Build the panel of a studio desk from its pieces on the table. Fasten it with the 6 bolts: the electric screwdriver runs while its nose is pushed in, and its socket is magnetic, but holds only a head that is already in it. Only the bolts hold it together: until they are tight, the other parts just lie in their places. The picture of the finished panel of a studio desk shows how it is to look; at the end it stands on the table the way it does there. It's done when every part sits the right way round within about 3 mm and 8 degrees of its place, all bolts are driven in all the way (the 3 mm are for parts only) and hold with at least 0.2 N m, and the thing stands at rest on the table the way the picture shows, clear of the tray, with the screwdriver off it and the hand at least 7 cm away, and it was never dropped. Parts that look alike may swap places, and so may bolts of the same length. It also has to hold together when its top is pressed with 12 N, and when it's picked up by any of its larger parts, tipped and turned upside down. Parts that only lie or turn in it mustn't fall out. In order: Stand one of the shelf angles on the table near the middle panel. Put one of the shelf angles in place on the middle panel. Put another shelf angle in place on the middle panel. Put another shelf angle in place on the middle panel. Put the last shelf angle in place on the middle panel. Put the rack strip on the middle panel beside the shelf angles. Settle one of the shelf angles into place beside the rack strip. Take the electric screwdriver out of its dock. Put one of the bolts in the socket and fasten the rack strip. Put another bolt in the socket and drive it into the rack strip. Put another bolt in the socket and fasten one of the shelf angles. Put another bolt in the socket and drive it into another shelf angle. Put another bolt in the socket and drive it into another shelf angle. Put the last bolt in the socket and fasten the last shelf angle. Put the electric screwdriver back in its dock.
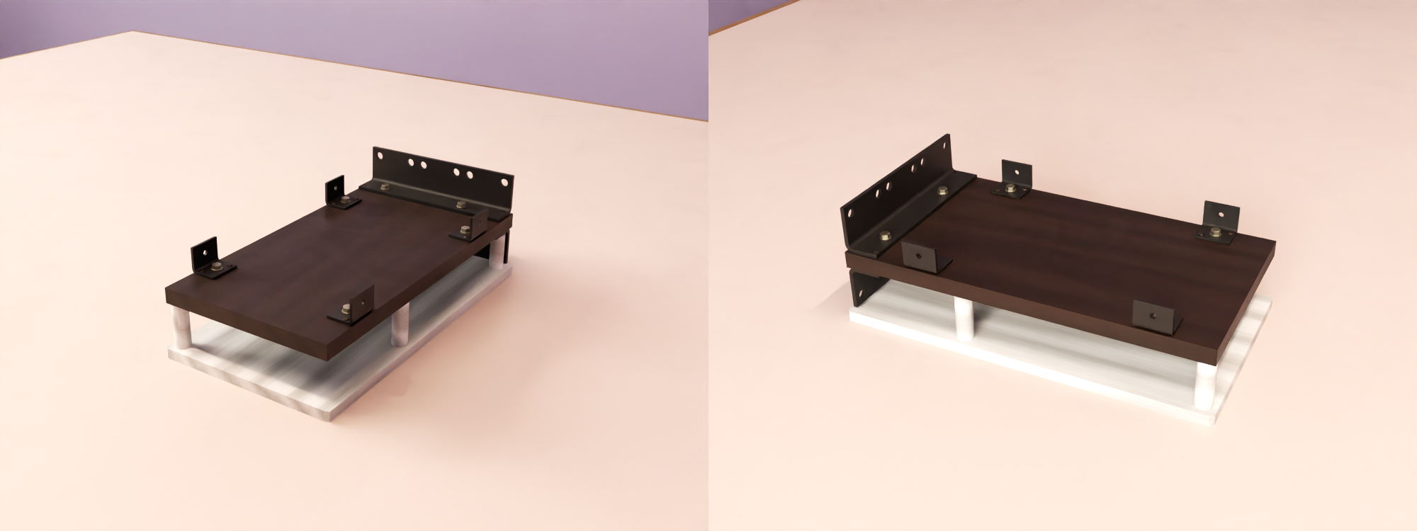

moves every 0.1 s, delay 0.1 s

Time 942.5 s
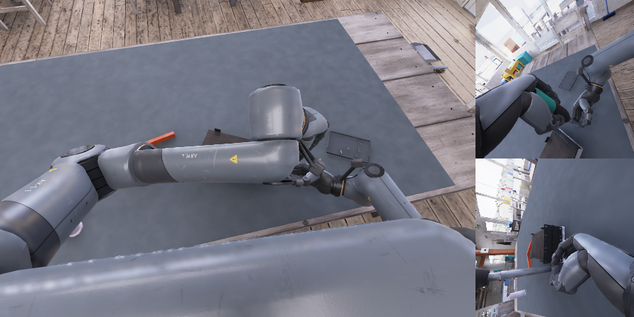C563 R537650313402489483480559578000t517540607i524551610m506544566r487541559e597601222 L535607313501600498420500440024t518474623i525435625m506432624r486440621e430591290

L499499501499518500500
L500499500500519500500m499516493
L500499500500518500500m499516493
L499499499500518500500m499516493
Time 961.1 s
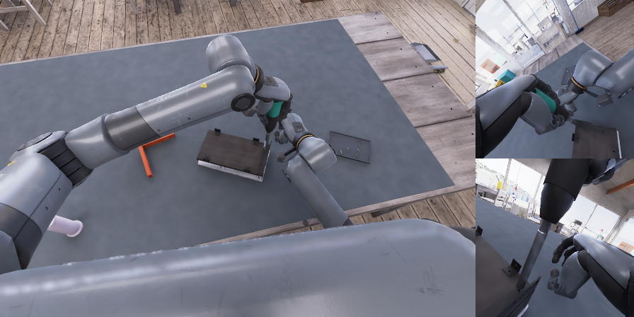C563 R532653356468587539492457590003t517533607i525560609m506544575r487541567e576615233 L522614342502600497407501463024t518474623i525435625m506432624r486440621e421585292

Lm499516494
L501499500m499516494
L502499501m499516494
Lm499516493
L500499500m499516493
L497499499m499516493
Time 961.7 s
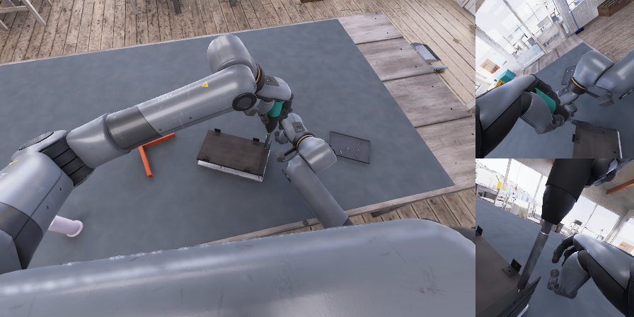C563 R532653356468587539492457590003t517533607i525560609m506544575r487541567e576615233 L522614342502600497407501463024t518474623i525435625m506432624r486440621e421584292

L496499498m499516493
Lt504462484m499516493
L500499500m499516493
L503500501
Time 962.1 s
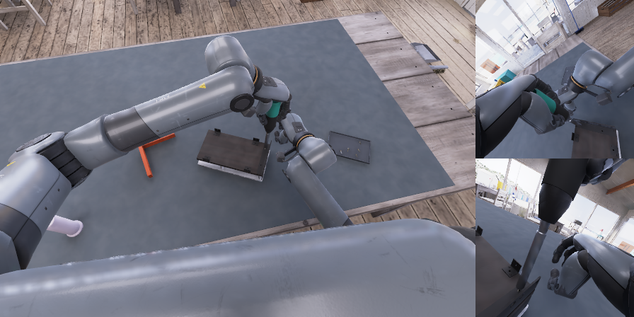C563 R532653356468587539492457590003t517533607i525560609m506544575r487541567e576615233 L521615342502600498407501463024t517474623i525435625m506432624r486440621e421585291

L504500501m499516493
Lm499516493
L499499500t506463484m499517493
L497500499m499517493
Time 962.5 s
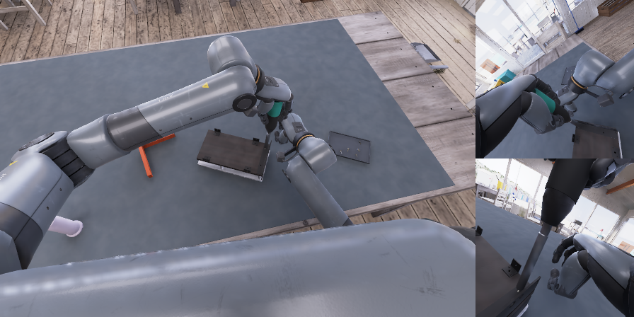C563 R532653356468587539492457590003t517533607i525560609m506544575r487541567e576615233 L522615342502600497407501463024t516474623i525435625m506431624r486440621e421585292

L496500498m499517493
Lm499517493
L500499500m499517493
L503499501m499517493
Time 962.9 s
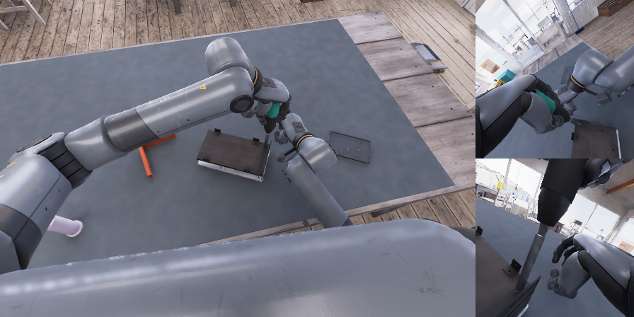C563 R532653356468587539492457590003t517533607i525560609m506544575r487541567e576615233 L521615342502600498407501463024t516474623i525435625m506432624r486440621e420585291

L504500501m499517493
Lm499517493
Lt507463484m499517493
L498499499m499517493
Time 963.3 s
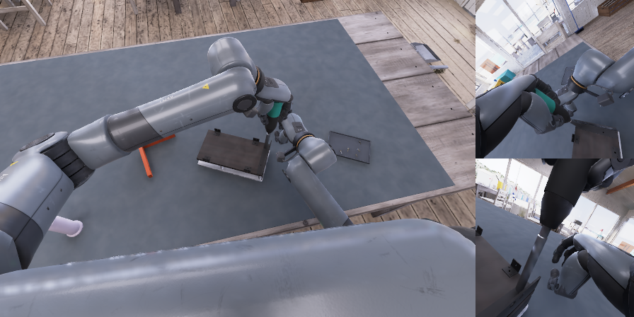C563 R532653356468587539492457590003t517533607i525560609m506544575r487541567e576615233 L522616342502600497407501463024t516474623i525435625m506432624r486440621e421585292

L498500498m499517493
Lm499516493
Lm499516493
Lt505462484m499516494
